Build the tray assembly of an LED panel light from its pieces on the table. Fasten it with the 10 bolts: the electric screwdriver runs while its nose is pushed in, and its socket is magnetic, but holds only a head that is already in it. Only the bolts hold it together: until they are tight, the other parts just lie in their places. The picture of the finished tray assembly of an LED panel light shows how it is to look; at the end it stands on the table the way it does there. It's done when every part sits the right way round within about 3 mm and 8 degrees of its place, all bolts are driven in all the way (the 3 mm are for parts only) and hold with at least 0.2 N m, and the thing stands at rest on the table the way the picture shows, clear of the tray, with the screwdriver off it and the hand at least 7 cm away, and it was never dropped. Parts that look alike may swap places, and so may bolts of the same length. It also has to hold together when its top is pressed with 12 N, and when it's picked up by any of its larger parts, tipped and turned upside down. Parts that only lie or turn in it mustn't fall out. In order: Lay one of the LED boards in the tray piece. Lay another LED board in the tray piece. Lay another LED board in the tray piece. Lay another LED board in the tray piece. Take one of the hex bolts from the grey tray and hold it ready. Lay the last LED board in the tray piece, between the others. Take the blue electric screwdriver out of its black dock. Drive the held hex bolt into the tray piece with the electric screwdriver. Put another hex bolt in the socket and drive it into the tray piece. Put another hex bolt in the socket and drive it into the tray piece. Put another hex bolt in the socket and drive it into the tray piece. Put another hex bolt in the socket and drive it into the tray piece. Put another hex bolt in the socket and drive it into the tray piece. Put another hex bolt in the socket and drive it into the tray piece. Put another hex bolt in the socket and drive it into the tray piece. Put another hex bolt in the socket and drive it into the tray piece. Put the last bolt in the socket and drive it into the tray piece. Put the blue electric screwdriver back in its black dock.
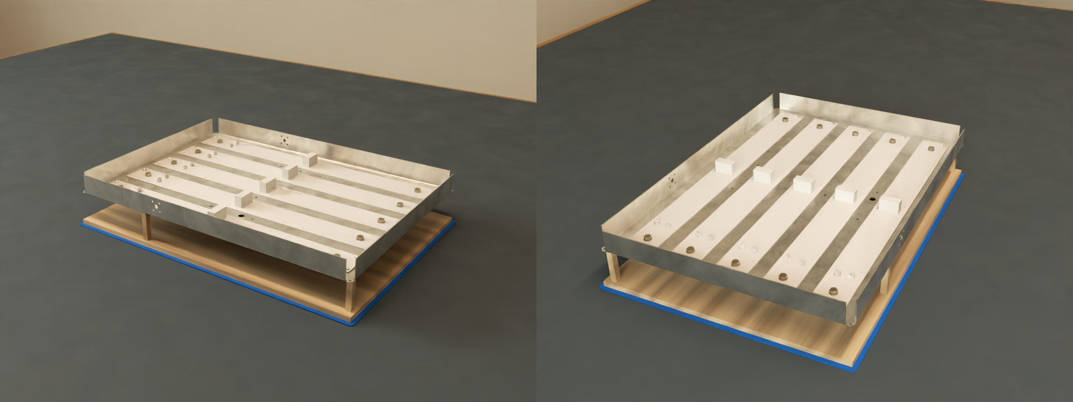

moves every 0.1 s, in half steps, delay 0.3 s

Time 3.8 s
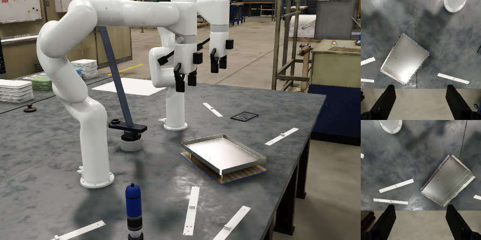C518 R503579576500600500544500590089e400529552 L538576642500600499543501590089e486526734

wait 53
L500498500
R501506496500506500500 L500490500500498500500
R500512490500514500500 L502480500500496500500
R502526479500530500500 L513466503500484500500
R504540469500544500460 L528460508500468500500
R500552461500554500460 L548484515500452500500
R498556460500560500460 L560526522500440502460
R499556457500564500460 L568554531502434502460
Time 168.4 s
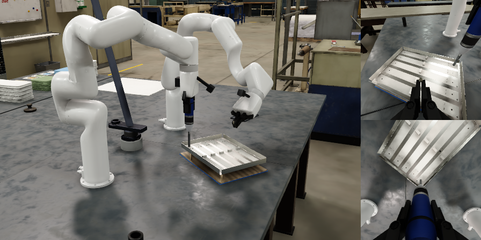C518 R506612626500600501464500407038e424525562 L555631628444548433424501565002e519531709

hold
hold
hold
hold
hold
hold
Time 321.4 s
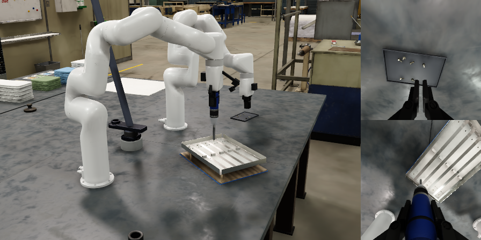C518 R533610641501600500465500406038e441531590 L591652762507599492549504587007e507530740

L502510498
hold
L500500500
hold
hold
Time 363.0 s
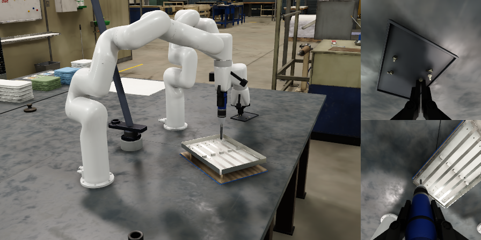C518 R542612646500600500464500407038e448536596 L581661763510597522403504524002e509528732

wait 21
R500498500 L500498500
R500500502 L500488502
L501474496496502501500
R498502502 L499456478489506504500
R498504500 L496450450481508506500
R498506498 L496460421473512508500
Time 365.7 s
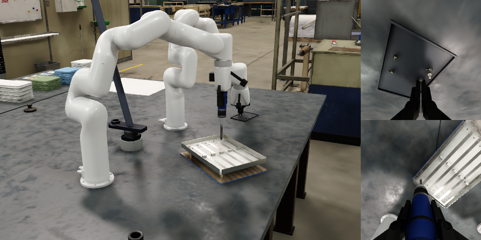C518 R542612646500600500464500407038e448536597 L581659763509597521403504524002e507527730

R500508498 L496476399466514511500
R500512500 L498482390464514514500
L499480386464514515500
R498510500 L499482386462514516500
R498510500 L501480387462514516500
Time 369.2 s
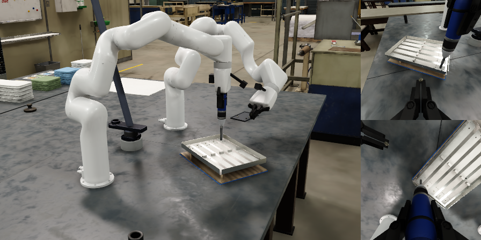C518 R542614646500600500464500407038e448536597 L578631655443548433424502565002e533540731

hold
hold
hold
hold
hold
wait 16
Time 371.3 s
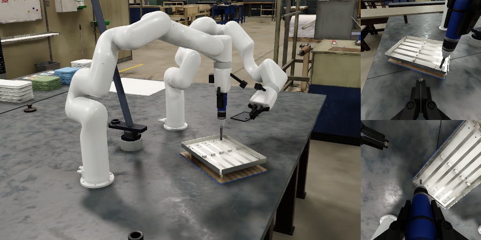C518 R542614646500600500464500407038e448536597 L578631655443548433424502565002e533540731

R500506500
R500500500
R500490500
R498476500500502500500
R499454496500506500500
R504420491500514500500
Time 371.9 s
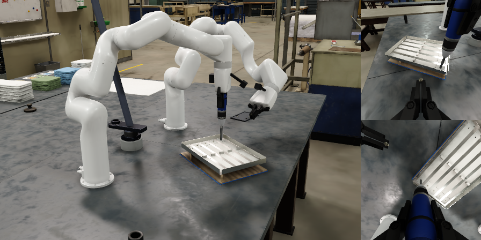C518 R542613646500600500464500407038e448536597 L578631655443548433424502565002e533540731

R510400482500522500500
R512394479500526500500
R514400477500530500500
R514416477500534500500
R515436472500538500500
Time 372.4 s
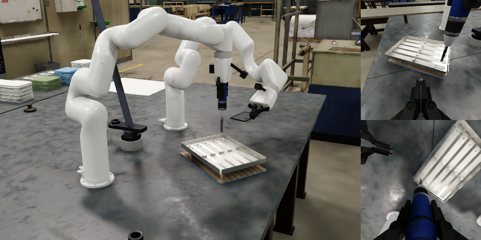C518 R543598643500600500454500411038e448535595 L578631655443548433424502565002e533540731

R513454473500538500500
R513468473500538500500 L497500496
R515478472500538500500 L489502488
R517486472500538500500 L476502474
R513490475500538500500 L458500456
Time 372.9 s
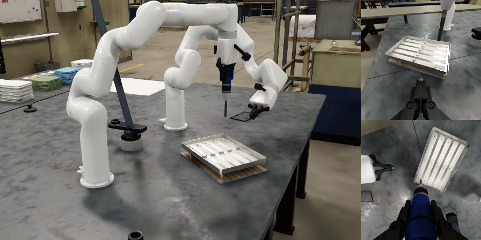C518 R546581637500600500429500430038e451537595 L578631655443548433424502565002e533540731

R511494475500538500500 L447498441
R513494473500538500500 L436500425
R513498473500538500500 L435500422
R511502475500536500500 L436500425502500498500
R512506477500532500500 L444500438
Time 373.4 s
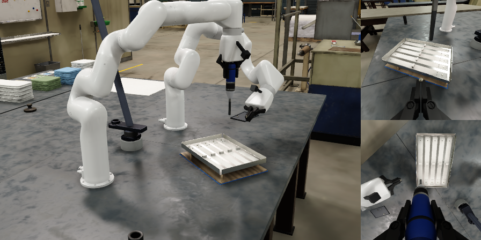C518 R550578630500600500409500459038e453538594 L569631645443548433425502566002e529536727

R507512486500522500500 L461500457
R503516495500512500500 L477500476500498500500
R502510500
hold
L502498502
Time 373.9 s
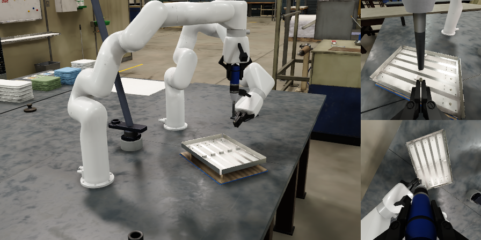C518 R552580625500600500401500484038e454538593 L555631629443549434425502566002e525534721

L500500500
R498498500
L500500500
hold
hold
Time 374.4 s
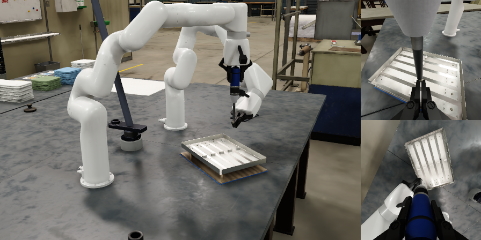C518 R553581625500600500401500485038e454538593 L554631628444549434424502565002e525533721

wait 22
R500500498
R500506498
R498510498
R498508500
hold
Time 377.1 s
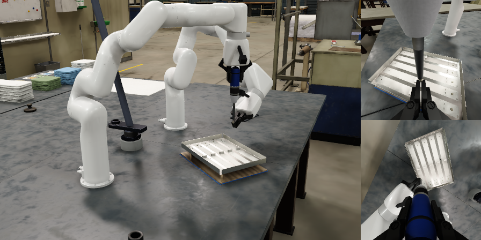C518 R552582625500600500401500485038e453537593 L554631628444549434424502566002e525533721

R500502500
hold
R500502500500498500500
R498500502500494500500
R498500502500488500500
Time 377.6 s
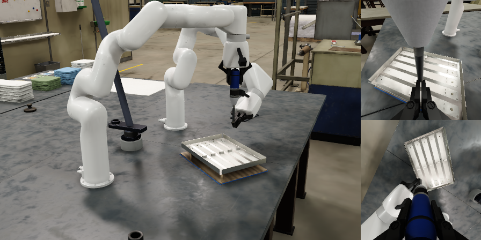C518 R552584625500600500401500485038e453537593 L554631628444549434424502566002e525533721

R497500505500484500500
R498498502500480500500
R498498502500476500500
R500498502500472500500
R502498500502470500500e501502506
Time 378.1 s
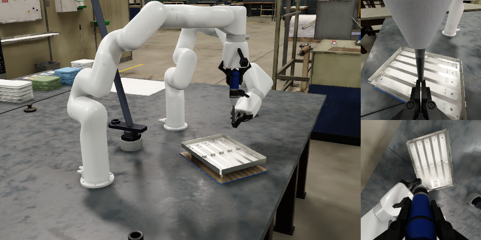C518 R552584626500600499403500474038e452537593 L554631628443549434425502566002e525533721

R505498497502468502500
R505498497500466500500
R504498499500464500500
R502498500500462498500
R502498500502460498500
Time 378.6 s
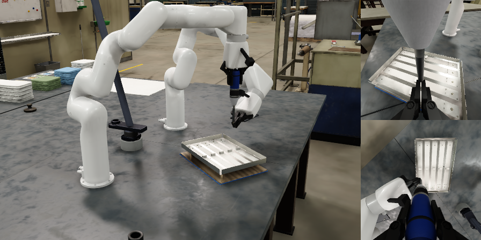C518 R552584625499600500415500448038e453537594 L555631628444549434424502565002e525533721

R500498502500456498500
R498498502500452498500
R498496502502446498500
R498496502502438498500 L500500500
R500496502502432500500
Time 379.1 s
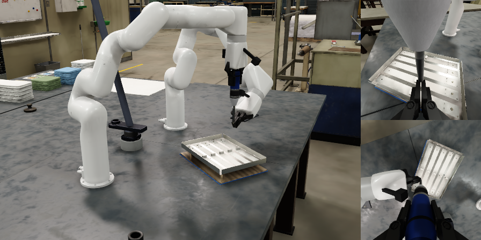C518 R552584626500600499440499420038e453537593 L555631628444549433424502565002e525533721

R500496500502426500500
R500496498502424500500
R500496498502420500500
R498496502500420500500
R500498500502424500500
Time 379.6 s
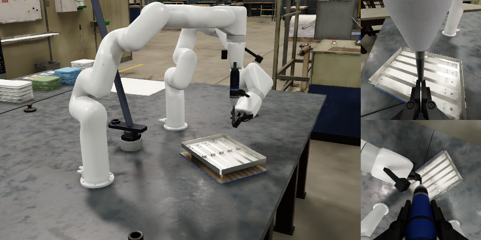C518 R552584625500600500498500400038e453536590 L555631628444549433424502565002e525533721

R500498500502436500500
R500498500502450500500
R500498502500476500500
R500498502500510500500
R502498500502526500500
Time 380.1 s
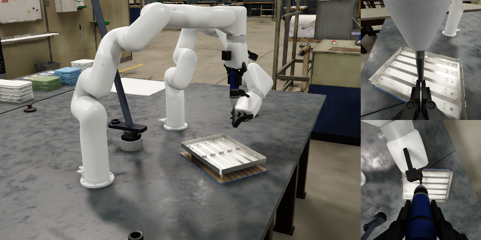C518 R552584625500600500557500418038e453536589 L555631628444549434424502565002e525533721

R500498500502518500500
hold
hold
hold
hold
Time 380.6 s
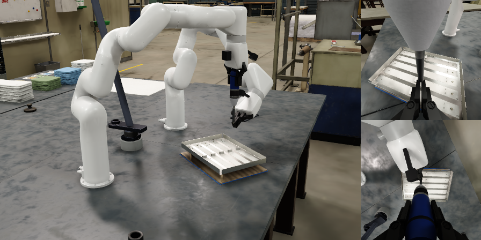C518 R552584625500600500549500413038e453536589 L555631628443549434425502566002e525533721

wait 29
L500500500500500500514
L500500500500500500505
hold
hold
hold
hold
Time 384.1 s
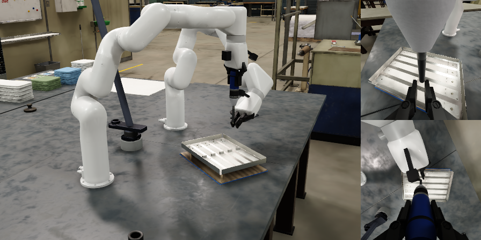C518 R552585625500600501549501413038e453536589 L555631628443549434425502566021e525533721

R500492498 L503500504
R499484496500504500500 L511500512502496500500
R494484483500510500500 L526500527502492498500
R485496458500520500500 L543500548504486497500
R480512433500530500500 L556504566509478494500
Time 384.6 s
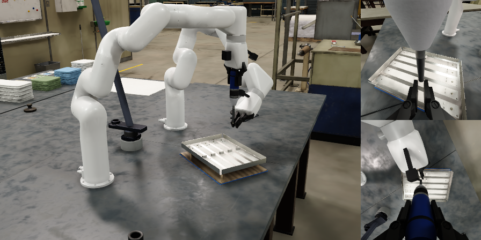C518 R552583625500600501548501413038e453536589 L555631629444549433424501565011e525533721

R475522417500538500500 L562508573514466491500
R469526408498542500500 L560512575522454487503
R470528404498544500500 L556514574528446488500
R474530403500542500500 L551514571532444489500
R474532405500540500500 L547516570535442491500
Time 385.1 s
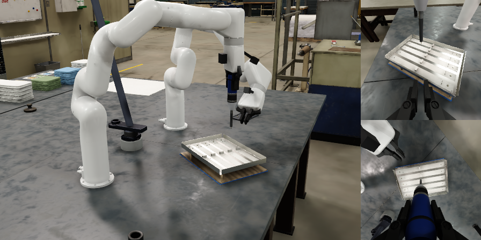C518 R547587608500600500523500403038e444530581 L569632646465560428410501544011e514528721

R472532404500542500500 L548516574538440494500
R471526408500542500500 L544518577536442499500
R470530412500540500500 L543518579535442501500
R472538416500538500500 L539516580536442505500
R481544439500530500500 L534512577533440510500e486502482
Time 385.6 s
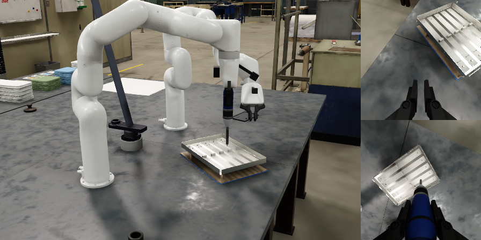C518 R540596584500600500485500401038e434526573 L582636665503581442400500494014e496525712

R490550471 L532510575529440510500
R498546492500504500500 L526514578527438513500
R500534500 L524514579523438514500
R500520500 L521514583519436514500
L519514584515436515500
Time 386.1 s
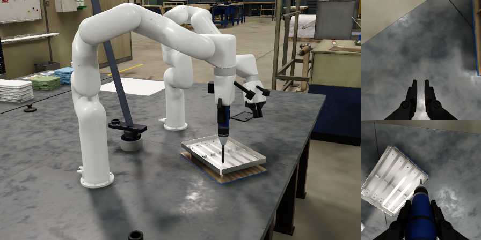C518 R536608570500600500464500407038e431525570 L590640685518594472417500444014e493525709

L514516587511434516500
L508516586507436515500
L501516586505434513500
L499516586504434511500
L497516582502434510500
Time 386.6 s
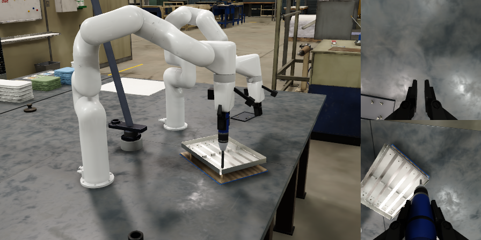C518 R536611570500600500464500407038e431526571 L594644708514599494461500408014e500525715

L495516585500432508500
L495514587500432508500
L493514585500434508500
L493512587499432506500e512508547
L494514589497432505500
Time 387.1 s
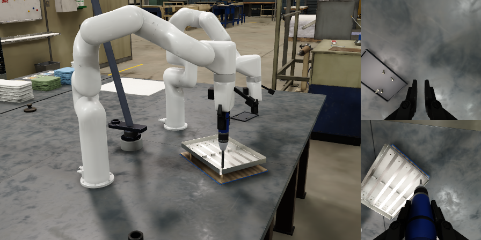C518 R536611570500600500464501407038e431526571 L593648730506600501521500402014e505526724

L493522577497442505500
L497538554497462505500
L498546529498480502500
L499540515500490500500
L502524502
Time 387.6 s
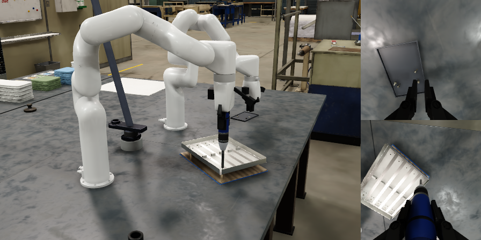C518 R536610570501600500464501407038e431526571 L592654749500600500567500425014e509529737

hold
hold
L500500500
hold
hold
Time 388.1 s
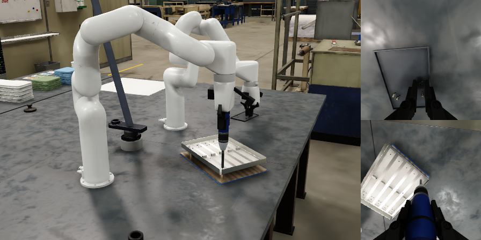C518 R536610570500600500465500407038e431526571 L592659751500600500570500429014e512531741

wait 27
R498500502
hold
R498500502
R500498500
R500500500
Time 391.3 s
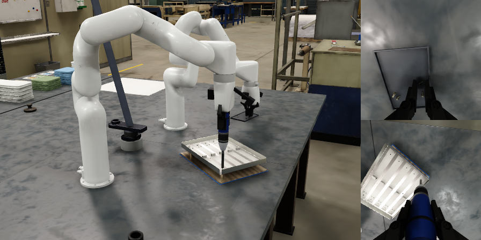C518 R535611571500600500464500407038e431526571 L592660751500600500570500428014e512532741

R500502500
hold
hold
hold
hold
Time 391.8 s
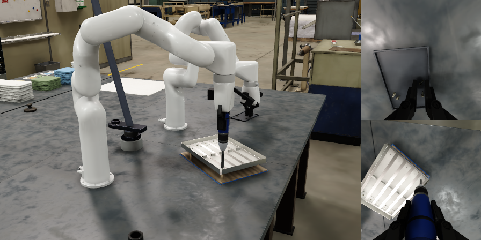C518 R536611571500600500464500407038e431526571 L592660751500600500570500428014e512531741

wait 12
R498500498
R498496498
R498498498
R502498500
R502498500
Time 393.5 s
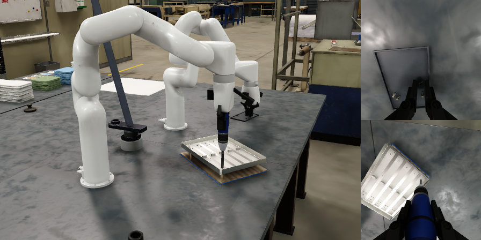C518 R535611571500600500464500407038e431525571 L592660751500600500570500428014e512531741

R502498498
R502498498
hold
hold
hold
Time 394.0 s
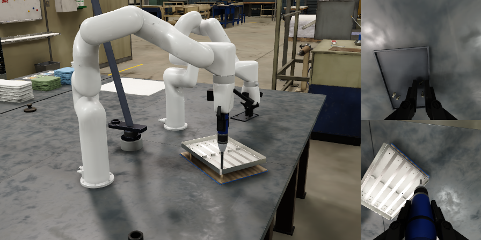C518 R535612570500600500464501407038e431526571 L592660751500600500570500428014e512531741

R500496500498500500500
hold
hold
hold
hold
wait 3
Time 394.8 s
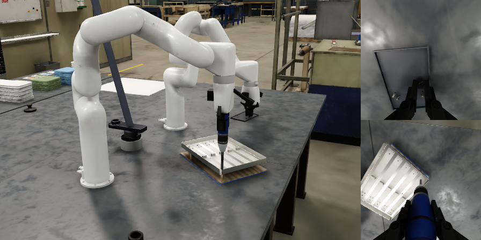C518 R535612570500600500464500407038e431526571 L592660751500600500570500428014e512531741

hold
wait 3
R500498500
R500498502 L500502500
R500500502 L498504500
R500502502 L498506500
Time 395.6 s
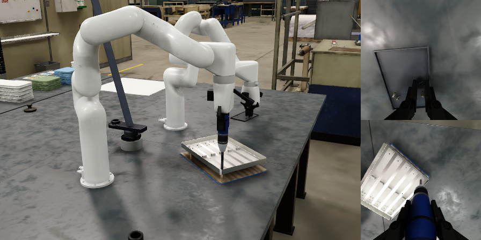C518 R535612570500600500464500407038e431526571 L592660751500600500570500428014e512531741

R500504500 L496506503
R500508498 L493504506
R498510498 L490502510
R498510498 L488500513
R498508498 L487500515
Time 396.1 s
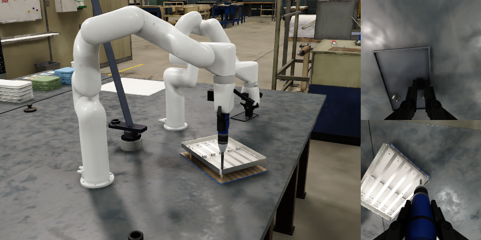C518 R536612571500600500465500407038e432526571 L591661752500600500570500428014e513532742

L485500515
L485500515
R498508500 L486500513
L493496507
R500510500 L498488500
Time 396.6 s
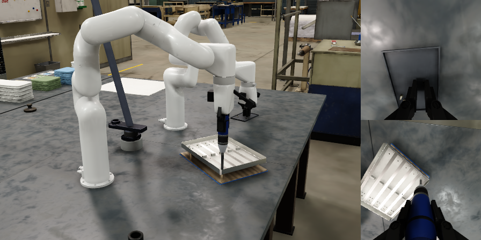C518 R535613571500600500464500407038e432526571 L588661755500600500570500428014e511531741

L502480498
L502472498
R498508498 L502470500
L502472500
L500482500
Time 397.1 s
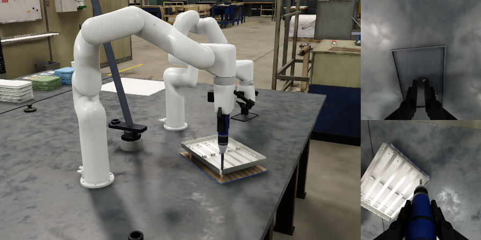C518 R536613571500600500465500407038e432526571 L587658756500600500570500428014e508529738

R498510500 L500492502
R496510501
hold
hold
hold
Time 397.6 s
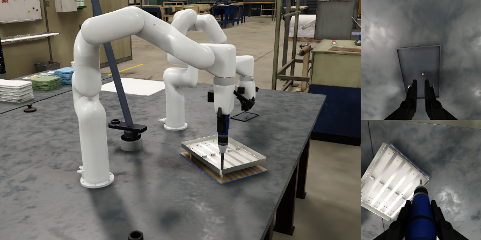C518 R536613571500600500464500407038e432526571 L587653756500600500570500429014e507528735

hold
R498510498
hold
R500510498
hold
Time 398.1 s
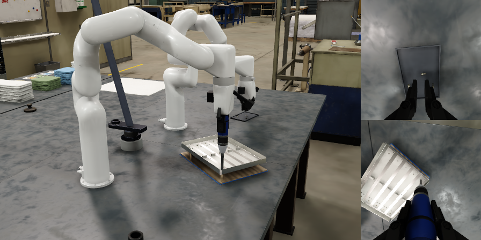C518 R535613571501600500465500407038e432526571 L587653756500600500570500428014e507528735

hold
R498510500
hold
hold
R496508499
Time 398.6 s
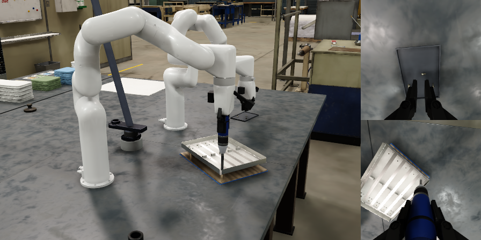C518 R536614571500600500464500407038e432526571 L587653756500600500570500428014e507528735

hold
hold
hold
hold
hold
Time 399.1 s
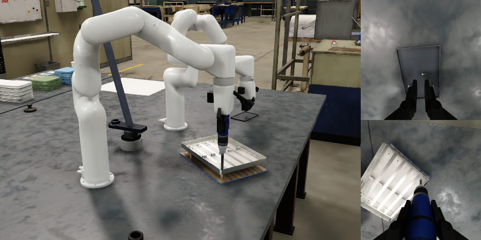C518 R535614571501600500465500407038e432526571 L587653756500600500570500428014e507528735

hold
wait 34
R498504498 L500500500500496500500
R498496500 L500502500500486502500
R498482500 L502502500498470502500
R498468500500502500500 L504502501498456502495
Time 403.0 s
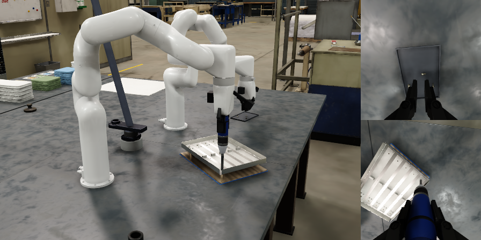C518 R535614571501600500465500407038e432526571 L587653756500600500570500429014e507528735

R503442516500514502500 L504504499498444502500
R514424536500528500500 L505506497498436502500
R519426563498542500500 L507504496496434503500
R525432581500554500500 L507502496496432503500e506504509
R524438589500560500500 L505504497496434501500
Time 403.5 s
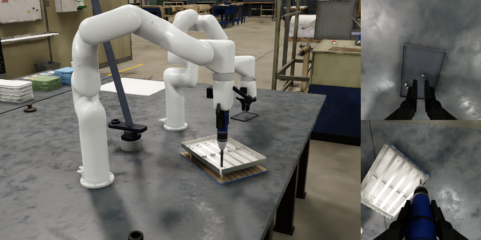C518 R536606572500600500458500409038e430525571 L588654756498600499590501457007e508529736

R524436587500562500500 L506508499496434501500
R526434589500562498500 L508506498496432501500
R526442587500560500500e538514537 L508506498496434501500
R526450585500556500500 L508504500498434500500
R524452579500552500500 L508506498496432501500
